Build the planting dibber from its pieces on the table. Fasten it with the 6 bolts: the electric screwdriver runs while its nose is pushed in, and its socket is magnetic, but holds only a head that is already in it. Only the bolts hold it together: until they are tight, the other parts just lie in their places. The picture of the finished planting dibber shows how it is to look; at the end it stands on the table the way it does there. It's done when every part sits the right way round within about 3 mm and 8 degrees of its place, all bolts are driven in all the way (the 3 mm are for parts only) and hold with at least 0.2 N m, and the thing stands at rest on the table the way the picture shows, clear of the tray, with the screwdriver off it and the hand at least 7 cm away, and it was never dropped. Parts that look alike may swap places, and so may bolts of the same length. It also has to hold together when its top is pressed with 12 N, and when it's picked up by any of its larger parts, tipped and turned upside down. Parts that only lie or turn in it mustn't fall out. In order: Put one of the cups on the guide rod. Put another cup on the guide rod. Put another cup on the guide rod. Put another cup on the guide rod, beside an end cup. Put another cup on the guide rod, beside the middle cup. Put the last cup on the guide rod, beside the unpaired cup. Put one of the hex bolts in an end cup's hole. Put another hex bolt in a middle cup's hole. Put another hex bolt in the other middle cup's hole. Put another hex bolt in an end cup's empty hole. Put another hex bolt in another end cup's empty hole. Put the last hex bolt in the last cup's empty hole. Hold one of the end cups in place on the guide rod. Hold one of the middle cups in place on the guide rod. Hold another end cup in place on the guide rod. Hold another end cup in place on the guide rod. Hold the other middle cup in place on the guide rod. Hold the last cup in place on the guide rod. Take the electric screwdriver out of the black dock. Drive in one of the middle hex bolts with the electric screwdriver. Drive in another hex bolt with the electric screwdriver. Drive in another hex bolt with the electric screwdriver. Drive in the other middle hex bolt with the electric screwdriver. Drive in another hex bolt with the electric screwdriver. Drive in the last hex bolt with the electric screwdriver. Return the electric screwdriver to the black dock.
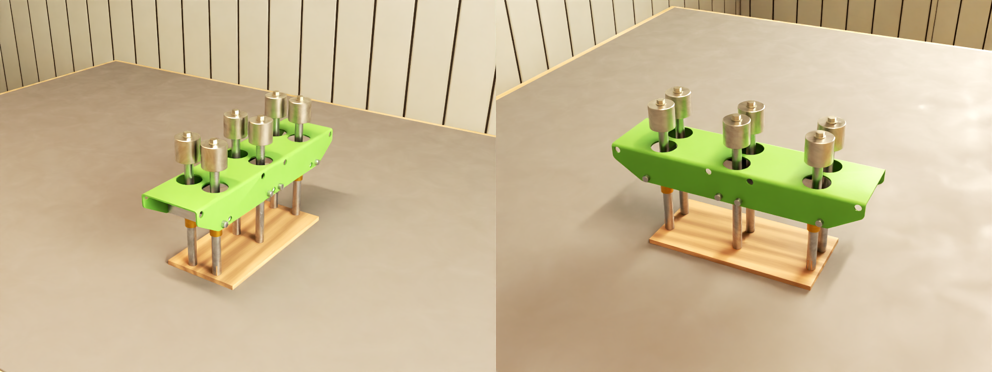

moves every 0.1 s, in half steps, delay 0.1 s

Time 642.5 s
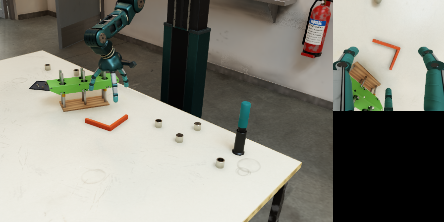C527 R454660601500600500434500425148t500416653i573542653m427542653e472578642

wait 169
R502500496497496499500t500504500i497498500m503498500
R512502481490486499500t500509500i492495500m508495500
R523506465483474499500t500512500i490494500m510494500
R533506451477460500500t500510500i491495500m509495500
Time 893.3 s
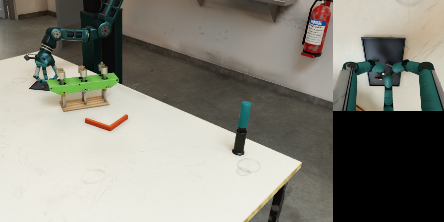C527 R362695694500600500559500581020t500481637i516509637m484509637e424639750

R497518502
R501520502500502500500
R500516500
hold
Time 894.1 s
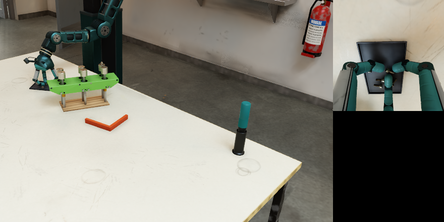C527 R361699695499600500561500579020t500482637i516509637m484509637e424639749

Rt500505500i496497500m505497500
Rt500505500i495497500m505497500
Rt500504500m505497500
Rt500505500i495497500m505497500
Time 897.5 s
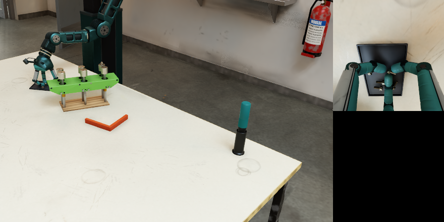C527 R360700695499600500561501579012t500486637i513507637m487507636e423639749

R501502502t500504500i496498500m504498500
R501500502t500499500i499500500m501500500
R501496502t500501498i497498497m503499497
R501490502t500503496i495497495m505497495
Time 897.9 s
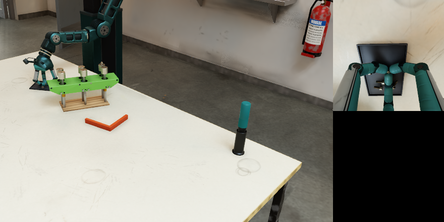C527 R360700695499600500561501579006t500489637i510506637m490506637e423639749

R500488500t500505496i494496495m506497495
hold
Rm505497497
hold
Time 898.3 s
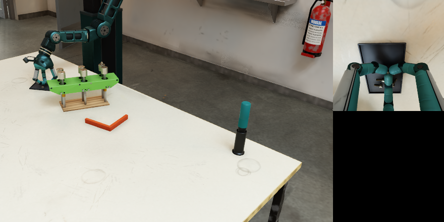C527 R360698695499600500561501579005t500489635i509505635m491505635e423639749

hold
hold
Rt500505498
R502488499498498501500t500508496i491494494m509494494
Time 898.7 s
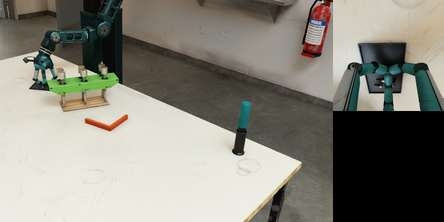C527 R360698695499600500561500579005t500489635i509505635m491505635e423639749

R505470497t500508495i490494493m510494493
R521456488488492500500t500508494
R538448474479482501500
R549446465471474502500i491494493m509494493
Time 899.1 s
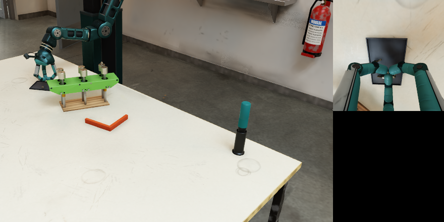C527 R363691693499600494557506582003t500489636i509505635m492505635e425640750

R555444460466472502500i491494493m509494493
R555446460466470502500i491494493m509494493
R554448458464470503500i491494493m509494493
R554452458463470501500i491494493m509494493
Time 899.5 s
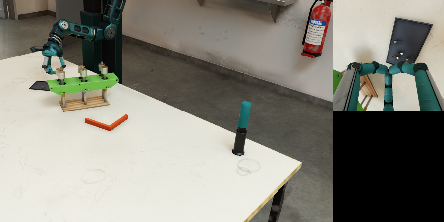C527 R374679683500595470539527588003t500489636i509505635m492505635e431643755

R557454458465470500500i491494493m509494493
R557454458465470500500i491494493m509494493
R555454460463470501500i491494493m509494493
R554452458463470501500i492494493m508494493
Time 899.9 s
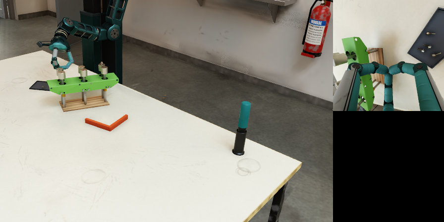C527 R387669674508585447519551584003t500489636i508505635m492505635e435645758

R553452456464470503500i492494493m508494493
R553456456464470503500i492494493m508493493
R554462458463470501500i492493493m508493493
R557464458465470500500i492493493m508493493
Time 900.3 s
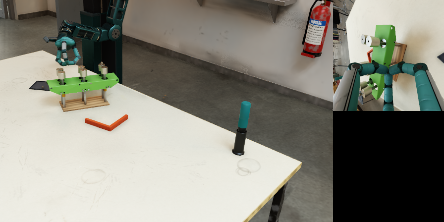C527 R398659664520569430500571570003t500489636i508505635m492505635e436645758

R557462456465470500500i492493493m508493493
R554464458466470502500i492493493m508493493
R549468461469474503500i492493493m508493493
R540480469473478502500i492493493m508493493
